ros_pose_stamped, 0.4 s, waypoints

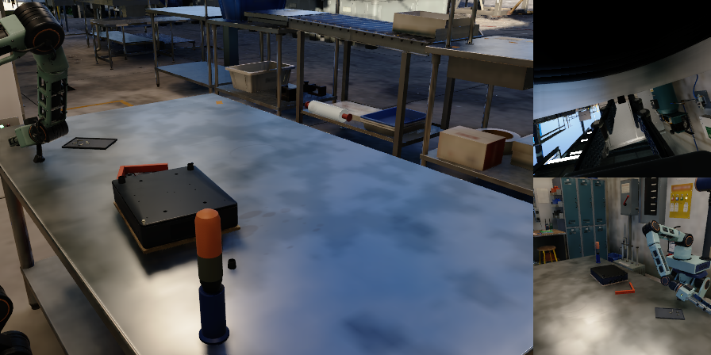R 363 438 20, -17 93 -34, -98 -18 0, 30. Base. Camera 83 -1298 532, 55 74 -38, 80 -59 -1
pose: {position: {x: 0.3629, y: 0.4382, z: 0.0203}, orientation: {x: -0.630, y: 0.522, z: 0.442, w: 0.368}}
gripper: {position: 0.0297}
base: {forward: 0.0000, left: 0.0000, turn_left: 0.000}

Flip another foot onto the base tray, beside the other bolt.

pose: {position: {x: 0.3628, y: 0.4380, z: 0.0186}, orientation: {x: -0.630, y: 0.522, z: 0.442, w: 0.368}}
